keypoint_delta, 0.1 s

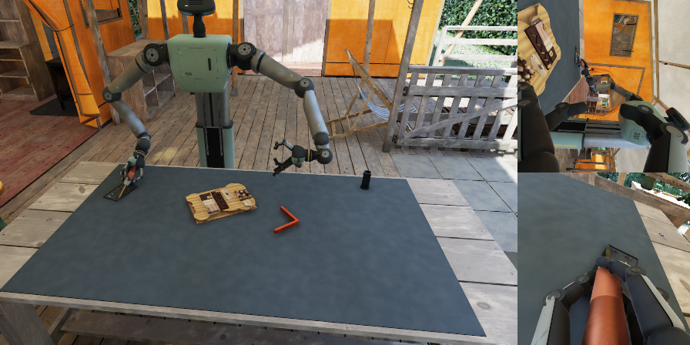R -690 937 1483, -15 46 -87, -94 -33 -1, 27, tips 0 -18 144, 23 -2 146, 0 27 145, -23 0 145. L 66 718 1360, -99 0 10, 0 -100 0, 43, tips 0 31 129, 23 -100 131, 0 -30 130, -23 -102 129. Base. Camera 987, 0 52 86, 100 0 0

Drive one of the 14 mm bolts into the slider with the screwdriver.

R499498498490492498515510503t500525488i500500500m500469488r500498499 L500500500500495500500504500t500501500i500497497m500500500r500500500 B500500500
